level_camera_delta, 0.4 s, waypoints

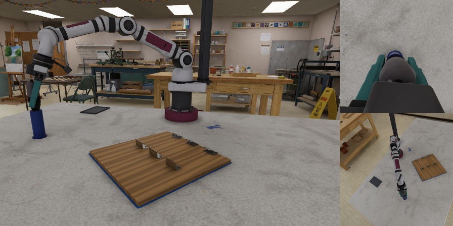R -492 162 730, -29 95 -15, -47 0 88, 38. Camera 295, 0 26 97, 100 -2 0

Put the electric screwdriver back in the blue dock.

R501503500500500500490
